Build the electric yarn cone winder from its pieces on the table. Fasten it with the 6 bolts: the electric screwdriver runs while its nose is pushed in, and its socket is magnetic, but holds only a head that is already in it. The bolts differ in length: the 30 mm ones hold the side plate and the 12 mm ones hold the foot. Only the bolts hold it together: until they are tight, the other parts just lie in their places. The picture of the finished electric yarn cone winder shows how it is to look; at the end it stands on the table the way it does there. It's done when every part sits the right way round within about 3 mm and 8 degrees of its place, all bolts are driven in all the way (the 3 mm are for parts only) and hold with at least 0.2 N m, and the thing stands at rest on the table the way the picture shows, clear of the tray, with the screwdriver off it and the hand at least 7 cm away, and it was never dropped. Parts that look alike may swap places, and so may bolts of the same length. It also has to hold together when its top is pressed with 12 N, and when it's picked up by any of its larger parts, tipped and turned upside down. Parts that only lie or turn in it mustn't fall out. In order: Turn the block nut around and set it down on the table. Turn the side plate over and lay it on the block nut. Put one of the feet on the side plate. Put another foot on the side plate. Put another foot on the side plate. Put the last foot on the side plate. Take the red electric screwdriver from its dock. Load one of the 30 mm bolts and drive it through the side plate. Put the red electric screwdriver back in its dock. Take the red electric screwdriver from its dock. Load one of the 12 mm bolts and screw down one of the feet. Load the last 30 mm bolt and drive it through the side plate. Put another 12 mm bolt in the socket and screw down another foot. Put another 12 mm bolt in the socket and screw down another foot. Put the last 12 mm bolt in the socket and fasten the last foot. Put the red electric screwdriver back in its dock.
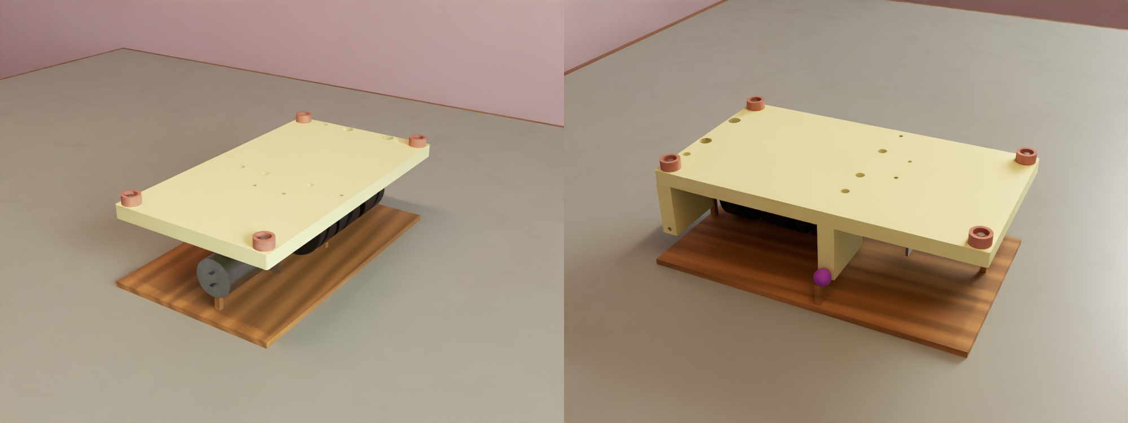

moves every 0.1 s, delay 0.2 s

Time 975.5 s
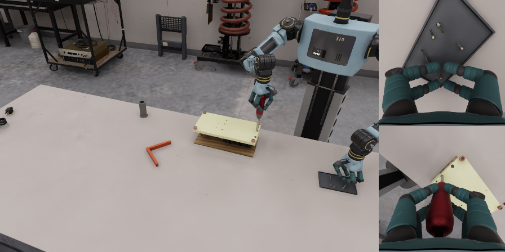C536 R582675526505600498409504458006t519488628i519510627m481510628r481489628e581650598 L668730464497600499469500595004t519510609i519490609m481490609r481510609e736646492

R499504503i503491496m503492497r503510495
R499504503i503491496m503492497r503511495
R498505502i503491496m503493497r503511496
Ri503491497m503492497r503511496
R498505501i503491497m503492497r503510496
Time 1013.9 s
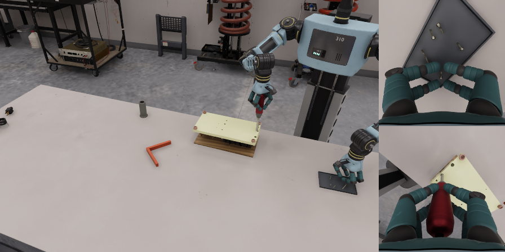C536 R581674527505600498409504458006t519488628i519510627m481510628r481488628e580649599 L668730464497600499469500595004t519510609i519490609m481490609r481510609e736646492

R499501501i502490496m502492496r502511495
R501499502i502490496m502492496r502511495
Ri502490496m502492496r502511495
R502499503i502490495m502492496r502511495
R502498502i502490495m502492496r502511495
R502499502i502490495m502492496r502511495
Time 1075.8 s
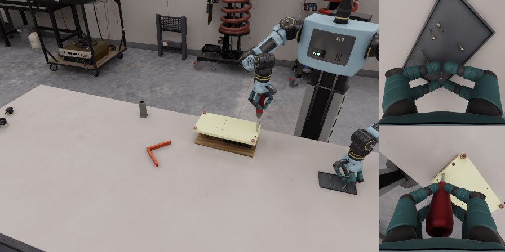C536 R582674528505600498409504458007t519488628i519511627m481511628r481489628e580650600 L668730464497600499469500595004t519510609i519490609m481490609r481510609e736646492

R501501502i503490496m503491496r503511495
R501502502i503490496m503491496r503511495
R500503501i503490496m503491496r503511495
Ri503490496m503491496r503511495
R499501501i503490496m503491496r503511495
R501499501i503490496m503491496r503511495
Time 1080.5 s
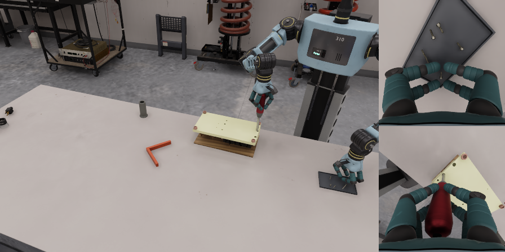C536 R582674528505600498409504458007t519488628i519511628m481511628r481489628e580650599 L668730464497600499469500595004t519510609i519490609m481490609r481510609e736646492

Ri503490496m503491496r503511495
Ri503490496m503491496r503511495
Ri503490496m503491496r503511495
Ri503490496m503491496r503511495
Ri503490496m503491496r503511495
Ri503490496m503491496r503511495
Ri503490496m503491496r503511495
Ri503490496m503491496r503511495
Ri503490496m503491496r503511495
Ri503490496m503491496r503511495
Ri503490495m503491496r503511494
Ri503490495m503491496r503511494
Ri503490496m503491496r503511495
Ri503490496m503491496r503511495
Ri503490496m503491496r503511495
Ri503490496m503491496r503511495
Ri503490496m503491496r503511495
Ri503490496m503491496r503511495
Ri503490496m503491496r503511495
Ri503490496m503491496r503511495
Ri503490496m503491496r503511495
Ri503490496m503491496r503511495
Ri503490496m503491496r503511495
Ri503490496m503491496r503511495
Ri503490496m503491496r503511495
Ri503490496m503491496r503511495
Ri503490495m503491496r503511494
Ri503490495m503491496r503511494
Ri503490496m503491496r503511495
Ri503491496m503491496r503511495
Ri503491496m503491496r503511495
Ri503490496m503491496r503511495
Ri503490496m503491496r503511495
Ri503490496m503491496r503511495
Ri503490496m503491496r503511495
Ri503490496m503491496r503511495
Ri503490496m503491496r503511495
Ri503490496m503491496r503511495
Ri503490496m503491496r503511495
Ri503490496m503491496r503511495
Ri503490496m503491496r503511495
Ri503490496m503491496r503511495
Ri503490496m503491496r503511495
Ri503490496m503491496r503511495
Ri503490496m503491496r503511495
Ri503490496m503491496r503511495
Ri503490496m503491496r503511495
Ri503490496m503491496r503511495
Ri503490495m503491496r503511494
Ri503490495m503491496r503511494
Ri503490496m503491496r503511495
Ri503490496m503491496r503511495
Ri503490496m503491496r503511495
Ri503490496m503491496r503511495
Ri503490496m503491496r503511495
Ri503490496m503491496r503511495
Ri503490495m503491496r503511495
Ri503490495m503491496r503511495
Ri503490495m503491496r503511495
Ri503490496m503491496r503511495
Ri503490496m503491496r503511495
Ri503490496m503491496r503511495
Ri503490496m503491496r503511495
Ri503490496m503491496r503511495
Ri503490496m503491496r503511495
Ri503490496m503491496r503511495
Ri503490495m503491496r503511495
Ri503490495m503491496r503511495
Ri503490495m503491496r503511495
Ri503490496m503491496r503511495
Ri503490496m503491496r503511495
Ri503490496m503491496r503511495
Ri503490496m503491496r503511495
Ri503490496m503491496r503511495
Ri503490496m503491496r503511495
Ri503490495m503491496r503511495
Ri503490495m503491496r503511495
Ri503490495m503491496r503511495
Ri503490496m503491496r503511495
Ri503490496m503491496r503511495
Ri503490496m503491496r503511495
Ri503490496m503491496r503511495
Ri503490496m503491496r503511495
Ri503490496m503491496r503511495
Ri503490495m503491496r503511495
Ri503490495m503491496r503511495
Ri503490495m503491496r503511495
Ri503490496m503491496r503511495
Ri503490496m503491496r503511495
Ri503490496m503491496r503511495
Ri503490496m503491496r503511495
Ri503490496m503491496r503511495
Ri503490495m503491496r503511495
Ri503490495m503491496r503511495
Ri503490495m503491496r503511495
Ri503490496m503491496r503511495
Ri503490496m503491496r503511495
Ri503490496m503491496r503511495
Ri503490496m503491496r503511495
Ri503490495m503491496r503511495
Ri503490495m503491496r503511495
Ri503490495m503491496r503511495
Ri503490496m503491496r503511495
Ri503490496m503491496r503511495
Ri503490496m503491496r503511495
Ri503490496m503491496r503511495
Ri503490496m503491496r503511495
Ri503490495m503491496r503511495
Ri503490495m503491496r503511495
Ri503490495m503491496r503511495
Ri503490496m503491496r503511495
Ri503490496m503491496r503511495
Ri503490496m503491496r503511495
Ri503490496m503491496r503511495
Ri503490496m503491496r503511495
Ri503490496m503491496r503511495
Ri503490495m503491496r503511495
Ri503490495m503491496r503511495
Ri503490495m503491496r503511495
Ri503490496m503491496r503511495
Ri503490496m503491496r503511495
Ri502490496m503491496r503511495
Ri502490496m503491496r503511495
Ri502490496m503491496r503511495
Ri502490495m503491496r503511495
Ri502490495m503491496r503511495
Ri502490495m503491496r502511495
Ri502490496m503491496r502511495
Ri502490496m503491496r502511495
Ri502490496m503491496r502511495
Ri502490496m503491496r502511495
Ri502490496m502491496r502511495
Ri502490495m502491496r502511495
Ri502490495m502491496r502511495
Ri502490495m502491496r502511495
Ri502490496m502491496r502511495
Ri502490496m502491496r502511495
Ri502490496m502491496r502511495
Ri502490496m502491496r502511495
Ri502490496m502491496r502511495
Ri502490496m502491496r502511495
Ri502490495m502491496r502511495
Ri502490495m502491496r502511495
Ri502490495m502491496r502511495
Ri502490496m502491496r502511495
Ri502490496m502491496r502511495
Ri502490496m502491496r502511495
Ri502490496m502491496r502511495
Ri502490496m502491496r502511495
Ri502490495m502491495r502511495
Ri502490495m502491496r502511495
Ri502490495m502491496r502511495
Ri502490496m502491496r502511495
Rt499505498i502490496m502491496r502511495
Ri502490496m502491496r502511495
Ri502490495m502491496r502511495
Ri502490495m502491496r502511495
Ri502490495m502491496r502511495
Ri502490496m502491496r502511495
Ri502490496m502491496r502511495
Ri502490496m502491496r502511495
Ri502490496m502491496r502511495
Ri502490495m502491496r502511495
Ri502490495m502491496r502511495
Ri502490495m502491496r502511495
Ri502490496m502491496r502511495
Ri502490496m502491496r502511495
Ri502490496m502491496r502511495
Ri502490496m502491496r502511495
Ri502490495m502491496r502511495
Ri502490495m502491496r502511495
Ri502490495m502491496r502511495
Ri502490496m502491496r502511495
Ri502490496m502491496r502511495
Ri502490496m502491496r502511495
Ri502490495m502491496r502511495
Ri502490495m502491496r502511495
Ri502490495m502491496r502511495
Ri502490496m502491496r502511495
Ri502490496m502491496r502511495
Ri502490496m502491496r502511495
Ri502490495m502491496r502511495
Ri502490495m502491496r502511495
Ri502490495m502491496r502511495
Ri502490496m502491496r502511495
Ri502490496m502491496r502511495
Ri502490496m502491496r502511495
Ri502490495m502491496r502511495
Ri502490495m502491496r502511495e492490503
Ri502490495m502491496r502511495e484479507
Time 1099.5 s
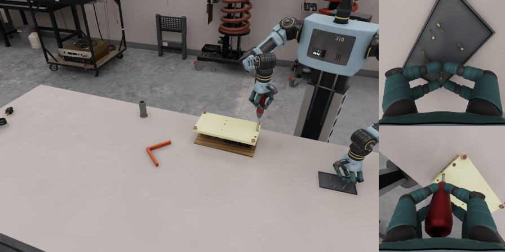C536 R582674528505600498409504458007t519488628i519511628m481511628r481488628e580650599 L668730464497600499469500595004t519510609i519490609m481490609r481510609e736646492

Ri502490496m502491496r502511495e479468509
Ri502490496m502491496r502511495e479463510
Ri502490496m502491496r502511495e480460509
Ri502490495m502491496r502511495e483459508
Ri502490495m502491496r502511495e488467506
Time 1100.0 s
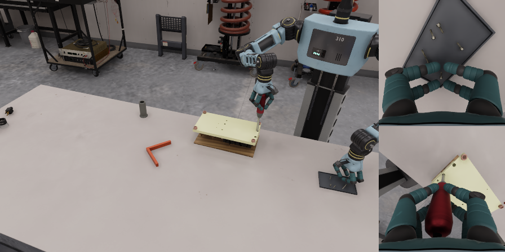C536 R583674528504600499410503457007t519488628i519511628m481511628r481488628e573639602 L668730464497600499469500595004t519510609i519490609m481490609r481510609e736646492

Ri502490495m502491496r502511495
Ri502490496m502491496r502511495
Ri502490496m502491496r502511495
Ri502490496m502491496r502511495
Ri502490495m502491496r502511495
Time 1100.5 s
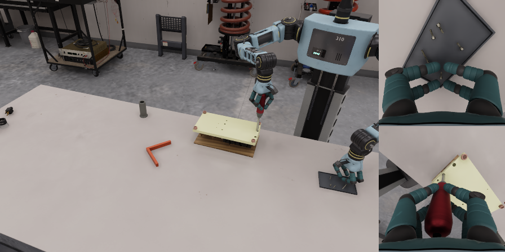C536 R582674528505600498409504458007t519488628i519511628m481511628r481488628e570631604 L668730464497600499469500595004t519510609i519490609m481490609r481510609e736646492

Ri502490495m502491496r502511495
Ri502490495m502491496r502511495
Ri502490496m502491496r502511495
Ri502490496m502492496r502511495
Ri502490496m502492496r502511495
Ri502490495m502491496r502511495
Ri502490495m502491496r502511495
Ri502490495m502491496r502511495
Ri502490496m502491496r502511495
Ri502490496m502492496r502511495
Ri502490496m502492496r502511495
Ri502490495m502491496r502511495
Ri502490495m502491496r502511495
Ri502490495m502491496r502511495
Ri502490496m502492496r502511495
Ri502490496m502492496r502511495
Ri502490496m502492496r502511495
Ri502490495m502491496r502511495
Ri502490495m502491496r502511495
Ri502490495m502492496r502511495
Ri502490496m502492497r502511495
Ri502490496m502492497r502511495
Ri502490496m502492496r502511495
Ri502490496m502491496r502511495
Ri502490495m502491496r502511495
Ri502490495m502492496r502511495
Ri502490495m502492496r502511495
Ri502490496m502492496r502511495
Ri502490496m502492496r502511495
Ri502490496m502492497r502511495
Ri502490496m502492497r502511495
Ri502490495m502492496r502511495
Ri502490495m502491496r502511495
Ri502490495m502491496r502511495
Ri502490496m502492496r502511495
Ri502490496m502492496r502511495
Ri502490496m502492496r502511495
Ri502490496m502492497r502511495
Ri502490495m502492496r502511495
Ri502490495m502492496r502511495
Ri502490495m502491496r502511495
Ri502490496m502492497r502511495
Ri502490496m502492497r502511495
Ri502490496m502492497r502511495
Ri502490495m502491496r502511495
Ri502490495m502491496r502511495
Ri502490495m502491496r502511495
Ri502490496m502492496r502511495
Ri502490496m502492496r502511495
Ri502490496m502492496r502511495
Ri502490495m502492496r502511495
Ri502490495m502492496r502511495
Ri502490495m502492496r502511495
Ri502490496m502492497r502511495
Ri502490496m502492497r502511495
Ri502490496m502492497r502511495
Ri502490495m502491496r502511495
Ri502490495m502491496r502511495
Ri502490495m502491496r502511495
Ri502490496m502492496r502511495
Ri502490496m502492496r502511495
Ri502490496m502492496r502511495
Ri502490495m502492496r502511495
Ri502490495m502492496r502511495
Ri502490496m502492497r502511495
Ri502490496m502492497r502511495
Ri502490496m502492497r502511495
Ri502490495m502491496r502511495
Ri502490495m502491496r502511495
Ri502490495m502491496r502511495
Ri502490496m502492496r502511495
Ri502490496m502492496r502511495
Ri502490496m502492496r502511495
Ri502490495m502492496r502511495
R501499500501500500500i502490495m502492496r502511495
R501498499i502490495m502492496r502511495
R501498497502500500500i502490496m502492497r502511495
R501497496503500500500i502490496m502492497r502511495
R501497496i502490496m502492497r502511495
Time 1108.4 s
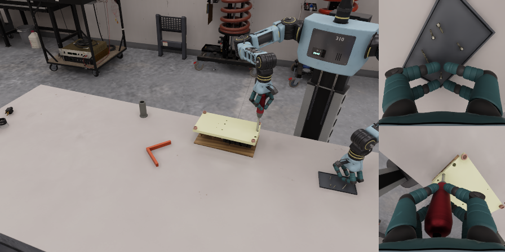C536 R582674528505600500409504458007t519488628i519511628m481511628r481488628e570631603 L668730464497600499469500595004t519510609i519490609m481490609r481510609e736646492

R501497497502500500500i502490495m502491496r502511495
Ri502490495m502492496r502511495
R500498500501500500500i502490495m502492496r502511495
Ri502490495m502492496r502511495
R500499501i502490495m502492496r502511495
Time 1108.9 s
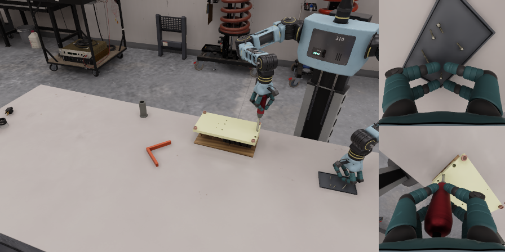C536 R583674526505600503409506458007t519487628i519511628m481511628r481488628e571630600 L668730464497600499469500595004t519510609i519490609m481490609r481510609e736646492

Ri502490495m502492496r502511495
Ri502490496m502492497r502511495
Ri502490496m502492497r502511495
Ri502490496m502492497r502511495
Ri502490495m502492496r502511495
Ri502490495m502492496r502511495
Ri502490495m502492496r502511495
Ri502490495m502492496r502511495
Ri502490495m502492497r502511495
Ri502490495m502492497r502511495
Ri502490495m502492497r502511495
Ri502490495m502492496r502511495
Ri502490495m502492496r502511495
Ri502490495m502492496r502511495
Ri502490495m502492497r502511495
Ri502490495m502492497r502511495
Ri502490495m502492497r502511495
Ri502490495m502492496r502511495
Ri502490495m502492496r502511495
Ri502490495m502492496r502511495
Ri502490495m502492497r502511495
Ri502490495m502492497r502511495
Ri502490495m502492497r502511495
Ri502490495m502492496r502511495
Ri502490495m502492496r502511495
Ri502490495m502492496r502511495
Ri502490495m502492497r502511495
Ri502490495m502492497r502511495
Ri502490495m502492497r502511495
Ri502490495m502492497r502511495
Ri502490495m502492496r502511495
Ri502490495m502492496r502511495
Ri502490495m502492496r502511495
Ri502490495m502492497r502511495
Ri502490495m502492497r502511495
Ri502490495m502492497r502511495
Ri502490495m502492497r502511495
Ri501490495m502492497r502511495
Ri501490495m502492496r502511495
Ri501490495m502492496r501511495
Ri501490495m502492496r501511495
Ri501490495m502492497r501511495
Ri501490495m502492497r501511495
Ri501490495m501492497r501511495
Ri501490495m501492497r501511495
Ri501490495m501492497r501511495
Ri501490495m501492497r501511495
Ri501490495m501492496r501511495
Ri501490495m501492496r501511495
Ri501490495m501492496r501511495
Ri501490495m501492497r501511495
Ri501490495m501492497r501511495
Ri501490495m501492497r501511495
Ri501490495m501492497r501511495
Ri501490495m501492497r501511495
Ri501490495m501492497r501511495
Ri501490495m501492496r501511495
Ri501490495m501492496r501511495
Ri501490495m501492496r501511495
Ri501490495m501492497r501511495
Rt500506497i501490495m501492497r501511495
Ri501490495m501492497r501511495
Ri501490495m501492497r501511495
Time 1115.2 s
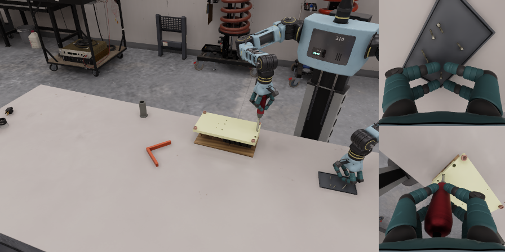C536 R582674526505600503409506458007t519488628i519511628m481511628r481488628e571630600 L668730464497600499469500595004t519510609i519490609m481490609r481510609e736646492

Ri501489495m501492497r501511495
Rt499505498i501489495m501492497r501511495
Ri501489495m501492497r501511495
Ri501489495m501492497r501511495
Ri501489495m501492497r501511495
Ri501489495m501492497r501511495
Ri501489495m501492497r501511495
Ri501489495m501492497r501511495
Ri501489495m502492496r501511495
Ri501489495m502492496r501511495
Ri501489495m502492496r502511495
Ri501489495m502492497r502511495
Ri502489495m502492497r502511495
Ri502489495m502492497r502511495
Ri502489495m502492497r502511495
Ri502489495m502492497r502511495
Ri502489495m502492497r502511495
Ri502489495m502492497r502511495
Ri502489495m502492497r502511495
Ri502489495m502492497r502511495
Ri502489495m502492496r502511495
Ri502489495m502492496r502511495
Ri502489495m502492496r502511495
Ri502489495m502492497r502511495
Ri502489495m502492497r502511495
Ri502489495m502492497r502511495
Ri502489495m502492497r502511495
Ri502489495m502492497r502511495
Ri502489495m502492497r502511495
Ri502489495m502492496r502511495
Ri502489495m502492496r502511495
Ri502489495m502492496r502511495
Ri502489495m502492497r502511495
Ri502489495m502492497r502511495
Ri502489495m502492497r502511495
Ri502489495m502492497r502511495
Ri502489495m502492497r502511495
Ri502489495m502492496r502511495
Ri502489495m502492496r502511495
Ri502489495m502492496r502511495
Ri502489495m502492497r502511495
Ri502489495m502492497r502511495
Ri502489495m502492497r502511495
Ri502489495m502492497r502511495
Ri502489495m502492496r502511495
Ri502489495m502492496r502511495
Ri502489495m502492496r502511495
Ri502489495m502492497r502511495
Ri502489495m502492497r502511495
Ri502489495m502492497r502511495
Ri502489495m502492497r502511495
Ri502489495m502492496r502511495
Ri502489495m502492496r502511495
Ri502489495m502492496r502511495
Ri502489495m502492497r502511495
Ri502489495m502492497r502511495
Ri502489495m502492497r502511495
Ri502489495m502492497r502511495
Ri502489495m502492497r502511495
Ri502489495m502492496r502511495
Ri502489495m502492496r502511495
Ri502489495m502492496r502511495
Ri502489495m502492497r502511495
Ri502489495m502492497r502511495
Ri502489495m502492497r502511495
Ri502489495m502492497r502511495
Ri502489495m502492497r502511495
Ri502489495m502492496r502511495
Ri502489495m502492496r502511495
Ri502489495m502492496r502511495
Ri502489495m502492497r502511495
Ri502489495m502492497r502511495
Ri502489495m502492497r502511495
Ri502489495m502492497r502511495
Ri502489495m502492497r502511495
Ri502489495m502492496r502511495
Ri502489495m502492496r502511495
Ri502489495m502492496r502511495
Ri502489495m502492497r502511495
Ri502489495m502492497r502511495
Ri502489495m502492497r502511495
Ri502489495m502492497r502511495
Ri502489495m502492497r502511495
Ri502489495m502492496r502511495
Ri502489495m502492496r502511495
Ri502489495m502492496r502511495
Ri502489495m502492497r502511495
Ri502489495m502492497r502511495
Ri502489495m502492497r502511495
Ri502489495m502492497r502511495
Ri502489494m502492496r502511495
Ri502489494m502492496r502511495
Ri502489495m502492496r502511495
Ri502489495m502492497r502511495
Ri502489495m502492497r502511495
Ri502489495m502492497r502511495
Ri502489495m502492497r502511495
Ri502489495m502492496r502511495
Ri502489495m502492496r502511495
Ri502489495m502492496r502511495
Ri502489495m502492497r502511495
Ri502489495m503492497r502511495
Ri502489495m503492497r502511495
Ri502489495m503492497r502511495
Ri502489495m503492497r503511495
Ri502489495m503492496r503511495
Ri502489495m503492496r503511495
Ri502489495m503492496r503511495
Ri502489495m503492497r503511495
Ri503489495m503492497r503511495
Ri503489495m503492497r503511495
Ri503489495m503492497r503511495
Ri503489495m503492496r503511495
Ri503489495m503492496r503511495
Ri503489495m503492496r503511495
Ri503489495m503492497r503511495
Ri503489495m503492497r503511495
Ri503489495m503492497r503511495
Ri503489495m503492497r503511495
Ri503489495m503492496r503511495
Ri503489495m503492496r503511495
Ri503489495m503492496r503511495
Ri503489495m503492497r503511495
Ri503489495m503492497r503511495
Ri503489495m503492497r503511495
Ri503489495m503492497r503511495
Ri503489495m503492496r503511495
Ri503489495m503492496r503511495
Ri503489495m503492496r503511495
Ri503489495m503492497r503511495
Ri503489495m503492497r503511495
Ri503489495m503492497r503511495
Ri503489495m503492497r503511495
Ri503489495m503492496r503511495
Ri503489495m503492496r503511495
Ri503489495m503492496r503511495
Ri503489495m503492497r503511495
Ri503489495m503492497r503511495
Ri503489495m503492497r503511495
Ri503489495m503492496r503511495
Ri503489495m503492496r503511495
Ri503489495m503492496r503511495
Ri503489495m503492497r503511495
Ri503489495m503492497r503511495
Ri503489495m503492497r503511495
Ri503489495m503492497r503511495
Ri503489495m503492496r503511495
Ri503489495m503492496r503511495
Ri503489495m503492496r503511495
Ri503489495m503492497r503511495
Ri503489495m503492497r503511495
Ri503489495m503492497r503511495
Ri503489495m503492496r503511495
Ri503489495m503492496r503511495
Ri503489495m503492496r503511495
Ri503489495m503492497r503511495
Ri503489495m503492497r503511495
Ri503489495m503492497r503511495
Ri503489495m503492497r503511495
Ri503489495m503492496r503511495
Ri503489495m503492496r503511495
Rt499504498i503489495m503492496r503511495
Ri503489495m503492497r503511495
Ri503489495m503492497r503511495
Rt499505498i503489495m503492497r503511495
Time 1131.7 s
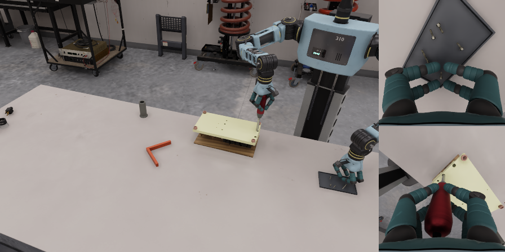C536 R582674526505600503409506458007t519487628i519511627m481511628r481488628e571630600 L668730464497600499469500595004t519510609i519490609m481490609r481510609e736646492

Ri503489495m503492497r503511495
Ri503489495m503492497r503511495
Ri503489495m503492496r503511495
Ri503489495m503492496r503511495
Ri503489495m503492496r503511495
Ri503489495m503492497r503511495
Ri503489495m503492497r503511495
Ri503489495m503492497r503511495
Ri503489495m503492497r503511495
Ri503489495m503492496r503511495
Ri503489495m503492496r503511495
Ri503489495m503492496r503511495
Ri503489495m503492497r503511495
Ri503489495m503492497r503511495
Ri503489495m503492497r503511495
Ri503489495m503492497r503511495
Ri503489495m503492497r503511495
Ri503489495m503492496r503511495
Ri503489495m503492496r503511495
Ri503489495m503492496r503511495
Ri503489495m503492497r503511495
Ri503490495m503492497r503511495
Ri503490495m503492497r503511495
Ri503489495m503492497r503511495
Ri503489495m503492496r503511495
Ri503489495m503492496r503511495
Ri503490495m503492496r503511495
Ri503490495m503492497r503511495
Ri503489495m503492497r503511495
Ri503489495m503492497r503511495
Ri503489495m503492497r503511495
Ri503490495m503492497r503511495
Ri503490495m503492496r503511495
Ri503490495m503492496r503511495
Ri503489495m503492496r503511495
Ri503489495m503492497r503511495
Ri503490495m503492497r503511495
Ri503490495m503492497r503511495
Ri503490495m503492496r503511494
Ri503489495m503492496r503511494
Ri503489495m503492496r503511495
Ri503490495m503492497r503511495
Ri503490495m503492497r503511495
Ri503490495m503492497r503511495
Ri503489495m503492496r503511495
Ri503489495m503492496r503511495
Ri503490495m503492496r503511495
Ri503490495m503492497r503511495
Ri503490495m503492497r503511495
Ri503489495m503492497r503511495
Ri503489495m503492497r503511495
Ri503490495m503492496r503511495
Ri503490495m503492496r503511495
Ri503490495m503492496r503511495
Ri503489495m503492497r503511495
Ri503490495m503492497r503511495
Ri503490495m503492497r503511495
Ri503490495m503492497r503511495
Ri503489495m503492496r503511495
Ri503489495m503492496r503511495
Ri503490495m503492496r503511495
Ri503490495m503492497r503511495
Ri503490495m503492497r503511495
Ri503489495m503492497r503511495
Ri503489495m503492497r503511495
Ri503489495m503492496r503511495
Ri503490495m503492496r503511495
Ri503490495m503492496r503511495
Ri503490495m503492497r503511495
Ri503489495m503492497r503511495
Ri503489495m503492497r503511495
Ri503489495m503492497r503511495
Ri503490495m503492496r503511495
Ri503490495m503492496r503511495
Ri503489495m503492496r503511495
Ri503489495m503492497r503511495
Ri503489495m503492497r503511495
Ri503489495m503492497r503511495
Ri503489495m503492497r503511495
Ri503489495m503492496r503511495
Ri503489495m503492496r503511495
Ri503489495m503492496r503511495
Ri503489495m503492497r503511495
Ri503489495m503492497r503511495
Ri503489495m503492497r503511495
Ri503489495m503492497r503511495
Ri503489495m503492496r503511495
Ri503489495m503492496r503511495
Ri503489495m503492496r503511495
Ri503489495m503492497r503511495
Ri503489495m503492497r503511495
Ri503489495m503492497r503511495
Ri503489495m503492496r503511495
Ri503489495m503492496r503511495
Ri503489495m503492496r503511495
Ri503489495m503492497r503511495
Ri503489495m503492497r503511495
Ri503489495m503492497r503511495
Ri503489495m503492497r503511495
Ri503489495m503492496r503511495
Ri503489495m503492496r503511495
Ri503489495m503492496r503511495
Ri503489495m503492497r503511495
Ri503489495m503492497r503511495
Ri503489495m503492497r503511495
Ri503489495m503492497r503511496
Ri503489495m503492497r503511496
Ri503489495m503492496r503511495
Ri503489495m503492496r503511495
Ri503489495m503492496r503511495
Ri503489495m503492497r503511495
Ri503489495m503492497r503511495
Ri503489495m503492497r503511495
Ri503489495m503492497r503511495
Ri503489495m503492496r503511495
Ri503489495m503492496r503511495
Ri503489495m503492496r503511495
Ri503489495m503492497r503511495
Ri503489495m503492497r503511495
Ri503489495m503492497r503511495
Ri503489495m503492497r503511495
Ri503489495m503492496r503511495
Ri503489495m503492496r503511495
Ri503489495m503492496r503511495
Ri503489495m503492497r503511495
Ri503489495m503492497r503511495
Ri503489495m503492497r503511495
Ri503489495m503492497r503511495
Ri503489495m503492496r503511495
Ri503489495m503492496r503511495
Ri503489495m503492496r503511495
Ri503489495m503492497r503511495
Ri503489495m503492497r503511495
Ri503489495m503492497r503511495
Ri503489495m503492497r503511495
Ri503489495m503492496r503511495
Ri503489495m503492496r503511495
Ri503489495m503492496r503511494
Ri503489495m503492497r503511495
Ri503489495m503492497r503511495
Ri503489495m503492497r503511495
Ri503489495m503492496r503511495
Ri503489495m503492496r503511495
Ri503489495m503492496r503511495
Ri503489495m503492497r503511495
Ri503489495m503492497r503511495
Ri503489495m503492497r503511495
Ri503489495m503492496r503511495
Ri503489495m503492496r503511495
Ri503489495m503492496r503511495
Ri503489495m503492497r503511495
Ri503489495m503492497r503511495
Ri503489495m503492497r503511495
Ri503489495m503492497r503511495
Ri503489495m503492496r503511495
Ri503489495m503492496r503511495
Ri503489495m503492496r503511495
Ri503489495m503492497r503511495
R500497502i503489495m503492497r503511495
R500497503i503489495m503492497r503511495
R500495503i503489495m503492497r503511495
R500495503i503489495m503492496r503511495
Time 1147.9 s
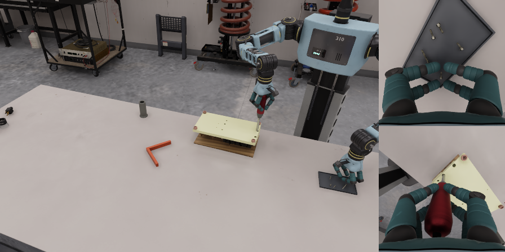C536 R582674526505600503409506458007t519487628i519511627m481511628r481489628e571630600 L668730464497600499469500595004t519510609i519490609m481490609r481510609e736646492

R501494502i503489495m503492496r503511495
R501493502i503490495m503492496r503511495
R501492502i503490495m503492497r503511495
R501492502i503490495m503492497r503511495
R500493502i503489495m503492497r503511495
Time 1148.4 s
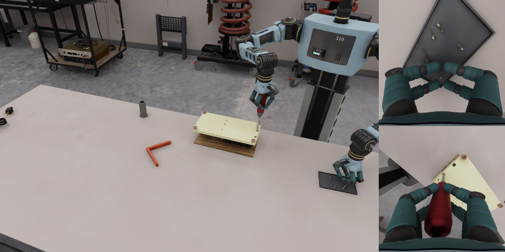C536 R583672526505600503409506458007t519487628i519511627m481511628r481488628e571629600 L668730464497600499469500595004t519510609i519490609m481490609r481510609e736646492

R500493501i503490495m503492497r503511495
R500493501i503490495m503492496r503511495
Ri503490495m503492496r503511495
R500495501i503490495m503492496r503511495
Ri503489495m503492496r503511495
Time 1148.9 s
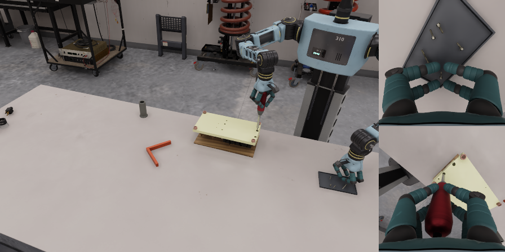C536 R582670526505600503409506458007t519487628i519511627m481511628r481488628e571628600 L668730464497600499469500595004t519510609i519490609m481490609r481510609e736646492

Ri503490495m503492497r503511495
Ri503490495m503492497r503511495
Ri503490495m503492497r503511495
Ri503490495m503492496r503511495
Ri503490495m503492496r503511495
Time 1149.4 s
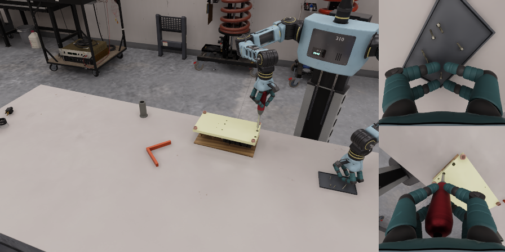C536 R582670526505600503409506458007t519487628i519511627m481511628r481488628e571628600 L668730464497600499469500595004t519510609i519490609m481490609r481510609e736646492

Ri503490495m503492496r503511495
Ri503490495m503492496r503511495
Ri503490495m503492496r503511494
Ri503490495m503492496r503511494
Ri503490495m503492497r503511495
Ri503490495m503492497r503511495
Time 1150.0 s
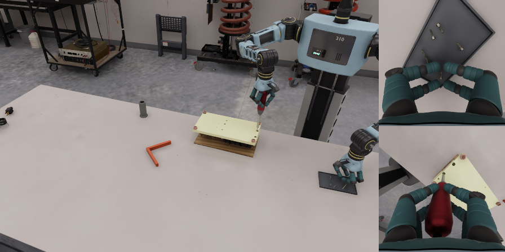C536 R582670526505600503409506458007t519487628i519511627m481511628r481489628e571628600 L668730464497600499469500595004t519510609i519490609m481490609r481510609e736646492

Ri503490495m503492497r503511495
Ri503489495m503492496r503511495
Ri503489495m503492496r503511495
Ri503490495m503492496r503511495
Ri502490495m503492496r503511495
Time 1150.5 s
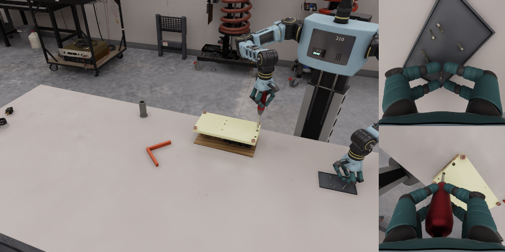C536 R582670526505600503409506458007t519487628i519511627m481511628r481488628e571628600 L668730464497600499469500595004t519510609i519490609m481490609r481510609e736646492

Ri502490495m503492497r503511495
Ri502489495m503492497r503511495
Ri502489495m503492497r503511495
Ri502489495m503492496r503511495
Ri502490495m503492496r503511495
Ri502490495m503492496r503511495
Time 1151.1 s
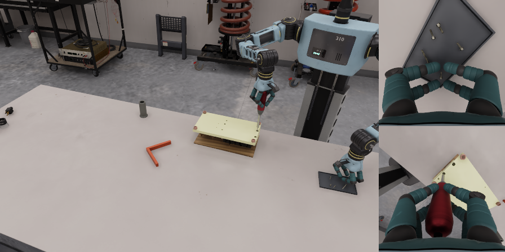C536 R582670526505600503409506458007t519487628i519511627m481511628r481488628e571628600 L668730464497600499469500595004t519510609i519490609m481490609r481510609e736646492

Ri502489495m503492496r502511495
Ri502489495m503492497r502511495
Ri502489495m503492497r502511495
Ri502490495m503492497r502511495
Ri502489495m503492496r502511495
Ri502489495m503492496r502511495
